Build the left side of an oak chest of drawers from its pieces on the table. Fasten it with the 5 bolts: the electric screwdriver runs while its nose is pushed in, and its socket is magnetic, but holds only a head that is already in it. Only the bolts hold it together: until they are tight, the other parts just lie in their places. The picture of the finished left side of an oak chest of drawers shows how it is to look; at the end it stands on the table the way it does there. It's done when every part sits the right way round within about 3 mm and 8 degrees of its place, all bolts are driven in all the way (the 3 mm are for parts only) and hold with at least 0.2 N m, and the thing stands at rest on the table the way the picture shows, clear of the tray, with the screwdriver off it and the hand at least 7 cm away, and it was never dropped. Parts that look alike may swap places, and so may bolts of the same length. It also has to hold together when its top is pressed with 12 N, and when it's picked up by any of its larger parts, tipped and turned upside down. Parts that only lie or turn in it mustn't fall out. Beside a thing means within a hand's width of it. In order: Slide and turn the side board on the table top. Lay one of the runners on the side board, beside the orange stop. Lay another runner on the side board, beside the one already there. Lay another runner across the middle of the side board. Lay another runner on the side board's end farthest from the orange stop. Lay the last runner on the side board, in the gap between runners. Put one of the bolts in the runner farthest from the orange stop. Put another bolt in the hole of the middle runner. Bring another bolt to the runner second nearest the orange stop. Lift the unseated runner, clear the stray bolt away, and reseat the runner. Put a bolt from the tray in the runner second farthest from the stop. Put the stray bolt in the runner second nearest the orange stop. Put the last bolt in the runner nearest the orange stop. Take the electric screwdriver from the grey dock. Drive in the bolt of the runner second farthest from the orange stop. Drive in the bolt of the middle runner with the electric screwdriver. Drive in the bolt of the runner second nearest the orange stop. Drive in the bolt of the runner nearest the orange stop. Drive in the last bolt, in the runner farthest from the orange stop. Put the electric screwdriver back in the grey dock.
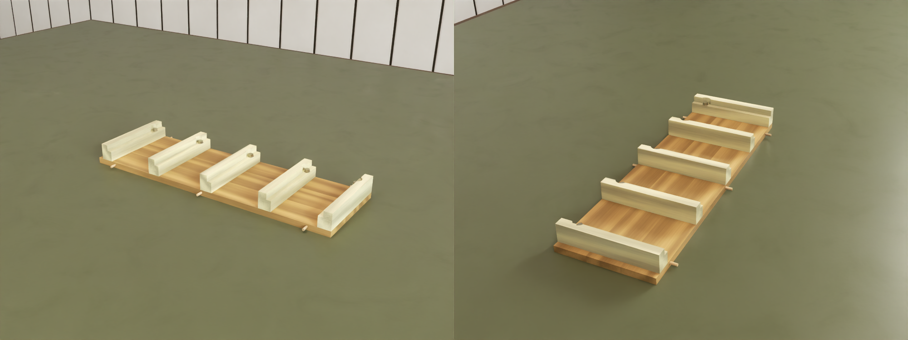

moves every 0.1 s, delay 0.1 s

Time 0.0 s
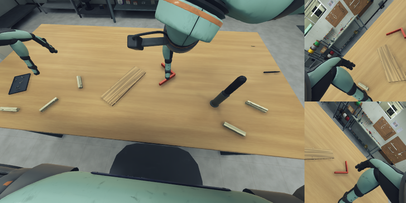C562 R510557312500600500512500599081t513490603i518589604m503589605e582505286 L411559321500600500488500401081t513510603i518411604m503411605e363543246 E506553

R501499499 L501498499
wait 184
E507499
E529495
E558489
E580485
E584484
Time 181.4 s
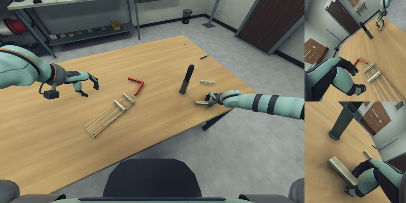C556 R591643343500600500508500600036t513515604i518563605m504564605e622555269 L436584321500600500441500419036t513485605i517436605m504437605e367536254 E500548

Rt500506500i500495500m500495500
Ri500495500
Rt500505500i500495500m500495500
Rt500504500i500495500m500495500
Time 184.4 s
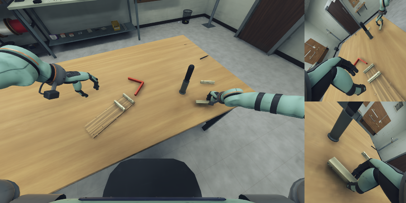C556 R591639343500600500508500600015t513525605i517552605m503553605e622554268 L436584321500600500441500419036t513485605i517436605m504437605e367536254 E500548

R489472495501495503500 L505496498501502497500
R480474493502492505500 L508494497501504495500
R473477491502489507500 L510493497501506493500
R468478490502486509500 L511493497502506491500
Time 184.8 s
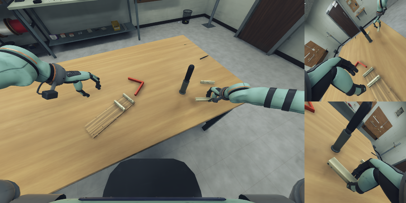C555 R584628341495600502498498600015t512525605i517552605m503553605e624547265 L439582321506600501437504422037t513486605i518436605m504436605e367536254 E500548

R466479490503485509500 L512492497502507490500
R465480491503485509500 L512492497501507490500
R464481492503485510500 L512492496501507491500
R463481492503485510500 L512491496502507491500
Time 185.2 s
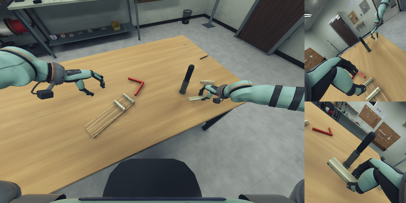C555 R568619337481598504477492597015t512525605i517552605m503553605e625544264 L445579320520598501431515430037t513486605i518436605m504436605e366537253 E500548

R463480492503484510500e494490510 L513491496502507490500
R463480491502484510500 L513492497501507490500
R463480491502485509500 L513493497501507490500
R464482491503485509500 L513492497501507491500
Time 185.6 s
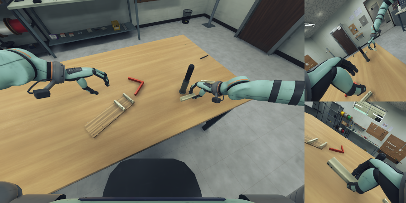C556 R551610334467594502457483588015t512525605i517552605m503553605e623539267 L451576318534594500426527438037t513486605i518436605m504436605e366540254 E500548

R465483490503486510500e478469525 L512493497501506491500
R466482490503486509500 L513493497502506491500
R465481489503486508500 L513493496502507491500
R463483489502485509500t501511497 L513494497501507491500
